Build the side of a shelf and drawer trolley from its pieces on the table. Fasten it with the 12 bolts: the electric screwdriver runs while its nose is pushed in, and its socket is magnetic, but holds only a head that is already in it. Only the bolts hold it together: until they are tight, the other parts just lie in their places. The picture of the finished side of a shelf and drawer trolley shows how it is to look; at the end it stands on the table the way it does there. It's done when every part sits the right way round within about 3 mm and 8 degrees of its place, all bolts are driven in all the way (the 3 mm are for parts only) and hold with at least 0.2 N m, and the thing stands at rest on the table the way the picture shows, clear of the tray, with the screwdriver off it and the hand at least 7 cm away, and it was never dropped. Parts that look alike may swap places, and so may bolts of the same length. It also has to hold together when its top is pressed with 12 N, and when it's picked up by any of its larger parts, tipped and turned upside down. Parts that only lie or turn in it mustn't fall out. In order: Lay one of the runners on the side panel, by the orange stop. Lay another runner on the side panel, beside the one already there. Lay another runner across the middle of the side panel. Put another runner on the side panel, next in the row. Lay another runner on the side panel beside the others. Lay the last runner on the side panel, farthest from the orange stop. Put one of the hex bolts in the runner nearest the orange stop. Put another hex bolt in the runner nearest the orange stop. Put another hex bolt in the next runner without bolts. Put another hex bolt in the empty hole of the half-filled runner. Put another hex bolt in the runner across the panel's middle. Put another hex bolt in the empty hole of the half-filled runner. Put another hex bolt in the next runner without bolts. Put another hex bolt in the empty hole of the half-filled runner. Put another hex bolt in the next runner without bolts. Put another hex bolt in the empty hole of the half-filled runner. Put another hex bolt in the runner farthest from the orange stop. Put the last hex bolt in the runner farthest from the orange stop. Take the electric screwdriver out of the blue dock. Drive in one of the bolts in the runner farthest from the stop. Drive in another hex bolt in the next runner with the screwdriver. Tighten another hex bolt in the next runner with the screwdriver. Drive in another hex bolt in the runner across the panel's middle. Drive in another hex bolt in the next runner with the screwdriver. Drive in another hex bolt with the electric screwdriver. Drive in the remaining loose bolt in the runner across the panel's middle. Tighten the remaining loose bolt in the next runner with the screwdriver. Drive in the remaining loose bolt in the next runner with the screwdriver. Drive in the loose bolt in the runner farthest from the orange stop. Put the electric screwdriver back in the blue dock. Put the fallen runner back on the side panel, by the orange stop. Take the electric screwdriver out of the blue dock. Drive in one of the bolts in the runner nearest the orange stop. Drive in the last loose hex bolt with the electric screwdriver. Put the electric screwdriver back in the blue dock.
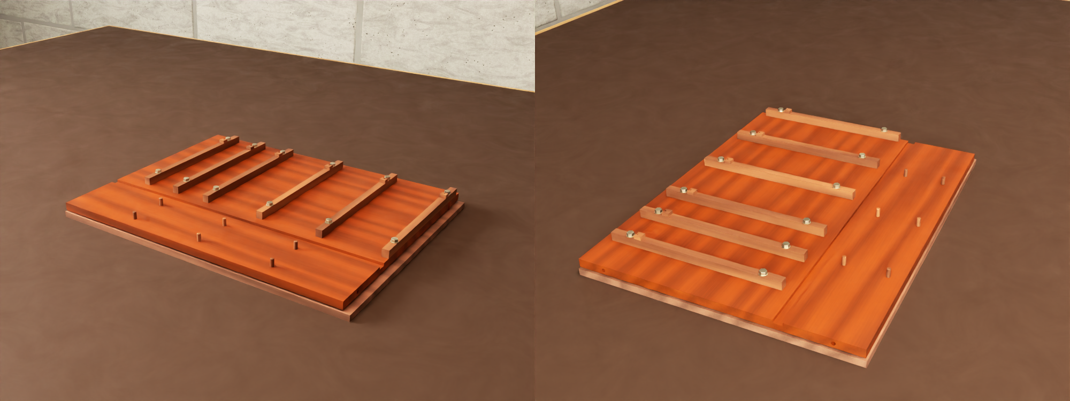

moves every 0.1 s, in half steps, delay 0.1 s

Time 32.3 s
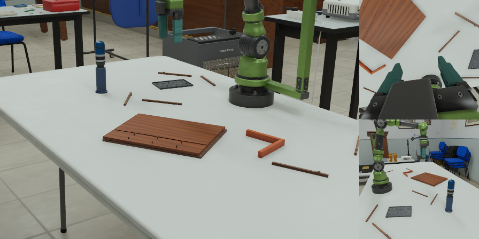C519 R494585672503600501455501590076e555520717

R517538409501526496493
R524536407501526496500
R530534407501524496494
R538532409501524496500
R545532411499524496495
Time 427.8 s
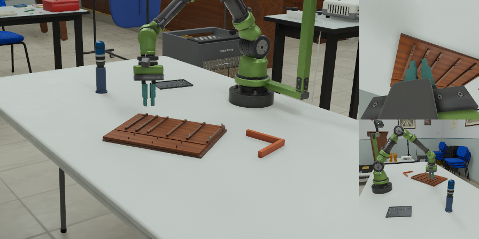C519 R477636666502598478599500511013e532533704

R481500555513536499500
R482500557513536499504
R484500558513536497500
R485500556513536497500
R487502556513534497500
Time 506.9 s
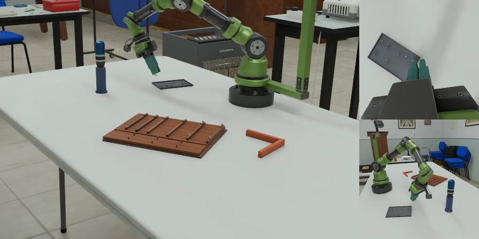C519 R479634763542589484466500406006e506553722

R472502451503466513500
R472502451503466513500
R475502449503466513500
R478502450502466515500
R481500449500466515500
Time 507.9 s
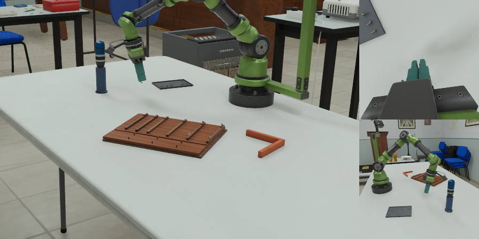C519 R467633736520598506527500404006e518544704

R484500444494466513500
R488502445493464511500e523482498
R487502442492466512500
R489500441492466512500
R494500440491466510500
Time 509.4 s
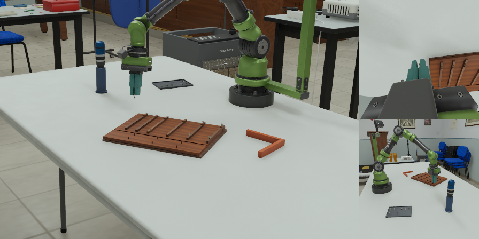C519 R465634686495598481596499472006e532533703

R513502439486466505500
R515502438487466503500
R520504435485464500500
R521504437485464500500
R521502439486466498500
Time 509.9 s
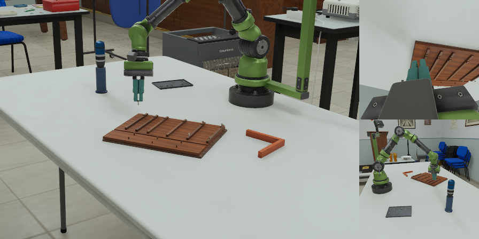C519 R469634668502595467600500505006e530535703

R521500439486466498500
R522500442487466496500
R526498443485466496500
R530498442485466496500
R533498439487466494500
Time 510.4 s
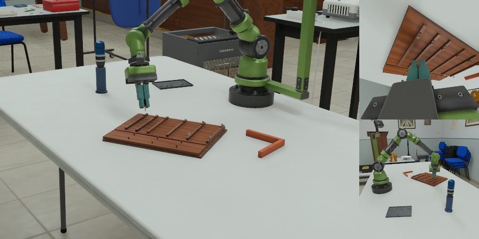C519 R475634654515590459594500534006e526538702

R535502439488466492500
R537502442488466492500
R538502444488466492500
R540508447488468492500
R536516454489472493500
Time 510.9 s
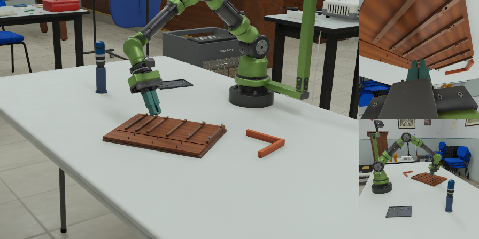C519 R485635638535583457578500563006e521544698

R528524466493478494500
R520522479497484495500
R509512490
hold
hold
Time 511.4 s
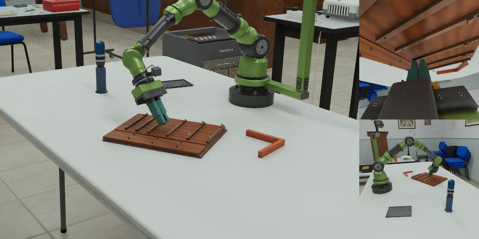C519 R491639631545580459568500574006e517551694

hold
hold
R500500500
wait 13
R503504497
R509512488
R514516485499500502500
R512514487
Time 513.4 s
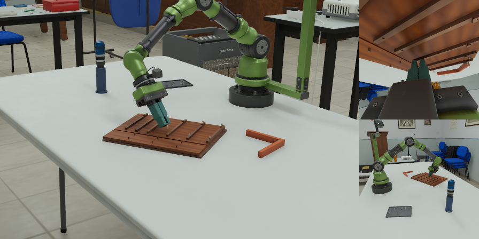C519 R492641629544580459568500573006e517551693

R505508491
hold
R500500500
hold
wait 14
R500504500
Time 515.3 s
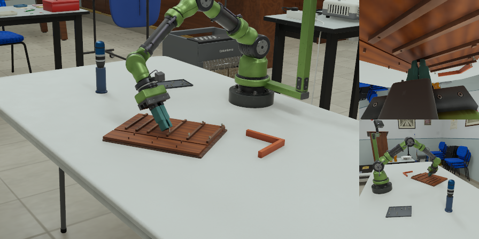C519 R493642628544580459568500573006e518552692

R499506498
R499506498
R500502500
hold
hold
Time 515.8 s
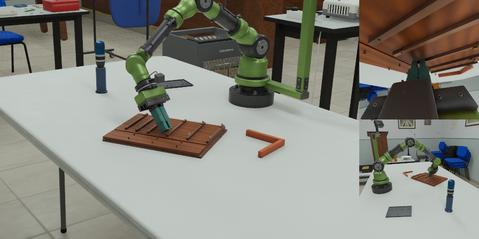C519 R493643628544580459568500573006e517553692

hold
hold
hold
hold
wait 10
R500502500
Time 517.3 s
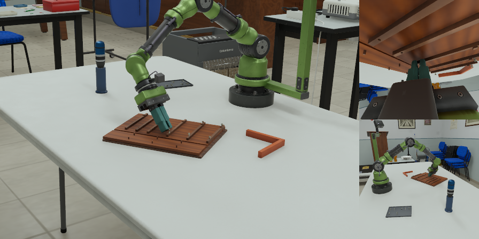C519 R493643628544580459568500573006e517552692

R500504500
hold
hold
hold
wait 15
R500500500503500503500
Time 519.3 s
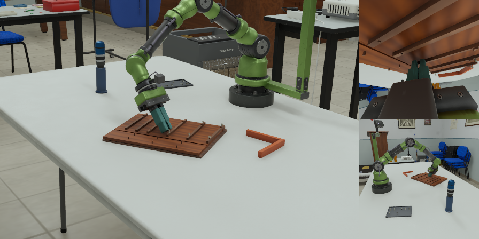C519 R493644628544580459568500573006e517553692

R499500502507500506500
R499502502507500506500
R500502500503500505500
R501500498501500502500
R500500500502500501515
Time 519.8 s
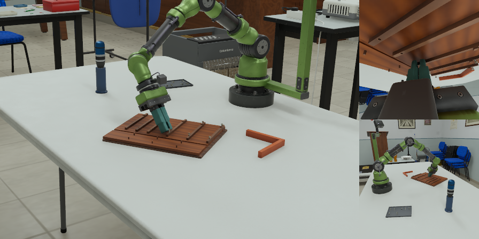C519 R493644628540583462568501573006e519552691

R500500500500500500506
hold
hold
hold
hold
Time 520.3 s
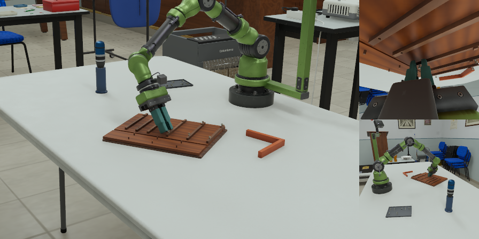C519 R493644628540583462568500573012e519551690

hold
hold
hold
hold
hold
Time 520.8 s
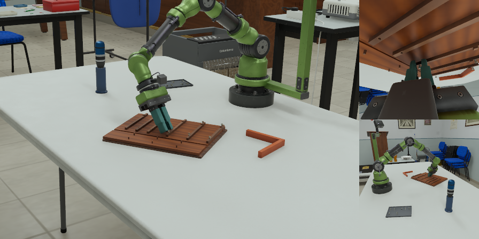C519 R493644628540583462568500573012e519551690

hold
hold
hold
hold
hold
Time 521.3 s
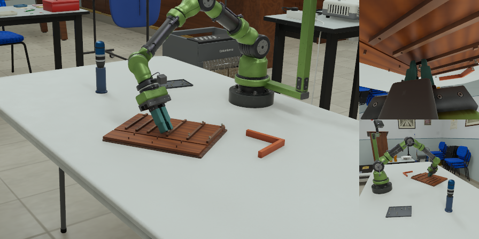C519 R493644628540583462568500573012e519551690

hold
hold
hold
hold
hold
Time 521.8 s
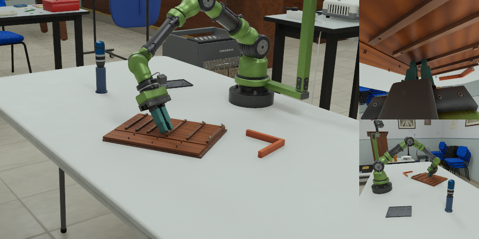C519 R493644628540583462568500573012e519551690

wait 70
R500498500
R500488500
R500478500
R500472500
R497472503502502501500
R488472515503510503500
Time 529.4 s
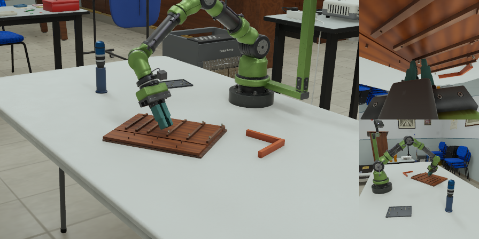C519 R493640628540583462568500573012e521549691

R480476528505518505500
R472486540507526506500
R466498547509532507500
R465502551511534507500
R467500553511534507500
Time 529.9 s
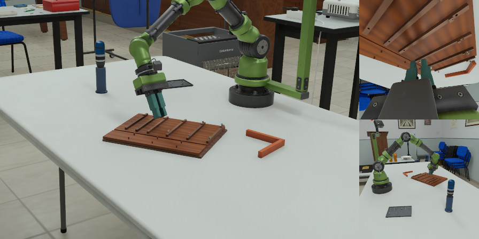C519 R486635638527588460583500556012e526541696

R468500556511536507500
R470500556513536506504
R473498555513534504500
R473498555513534504500
R474500555513534504500
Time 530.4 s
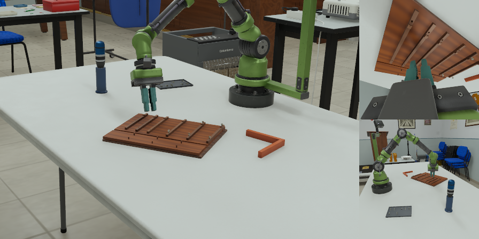C519 R478635653509593464597500526012e531536699

R477502554512534503504
R476500556512534501497
R479500554515534500500
R483502553515534500500
R486504552513534499500
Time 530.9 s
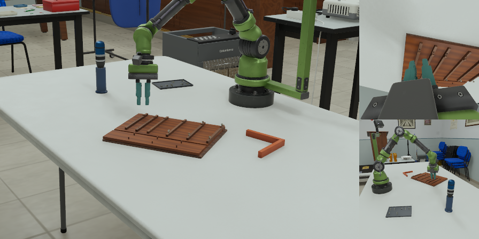C519 R471635668498597475600500494016e534534699

R490502553513534497500
R489500555513534497500
R488500557511534497500
R488502557512534495500
R491502556512534493500
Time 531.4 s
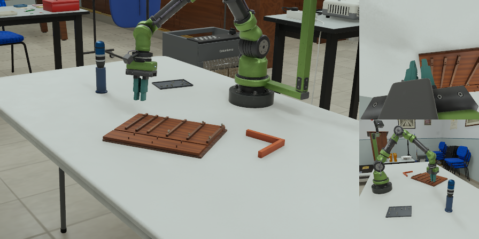C519 R469636682494599486594501465013e535534698

R491502554512534495505
R494502552512534495500
R496500553510534492500
R498498553511536491500
R499500556509536490497
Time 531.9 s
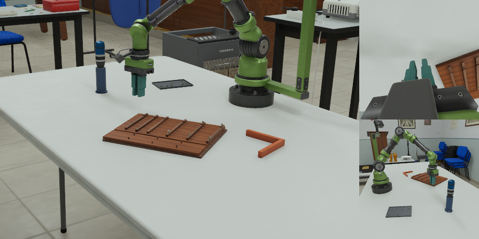C519 R467636698499600499575500434018e532536696

R500500554508534492500
R500500554509534490500
R505500551507534489500
R507500552507534489500
R507502550507534489500
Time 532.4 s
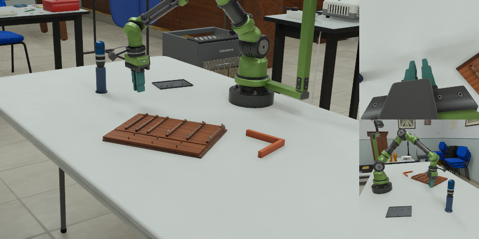C519 R467636712509599505550500413015e528540696

R506502547505534489500
R508502548504534487500e472514517
R510500548504534487500
R514500547503534488500
R514500547501534488500
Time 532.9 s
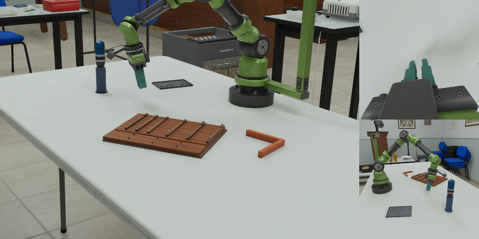C519 R470636726522597504519500402015e521544700

R514502547502534486500
R516502548500534485500
R516498548499534487500
R514496545499534489500
R516498542497534489500
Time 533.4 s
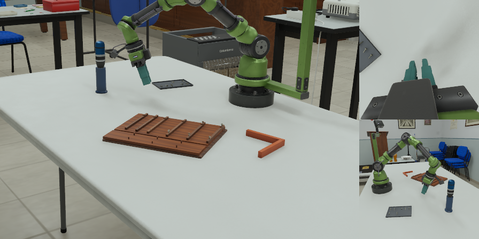C519 R473636737533594496490500401015e515547705

R517500542497534487500
R519500543497534487500
R520498541495534488500
R522500541493534488500
R524502542493534488500
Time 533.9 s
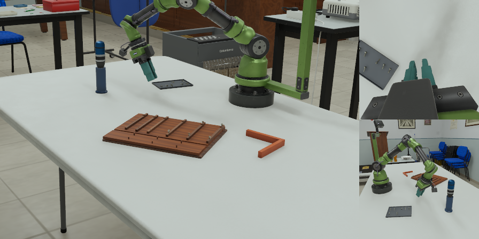C519 R479635750541589479455500411015e508552717

R522500539492534490500
R521498537492534490500
R523502535492534490500
R523504535492534492500
R525502536490534491500
